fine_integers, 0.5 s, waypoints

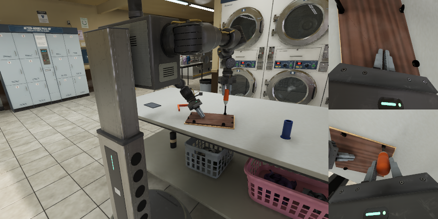R 659 -182 178, 1 0 -100, 76 -64 1, 34. L 523 -74 31, 0 -66 -75, -100 0 0, 6. Base. Camera -520 -654 492, 70 63 -32, 66 -75 -5
65857,-18218,17828,28449,13231,203,3380,52266,-7432,3140,18017,-17989,6795,614,0,0,0

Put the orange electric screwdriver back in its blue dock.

64823,-21987,23651,28590,13076,10,2415,52312,-7098,5085,18100,-18062,6706,816,11,1,1
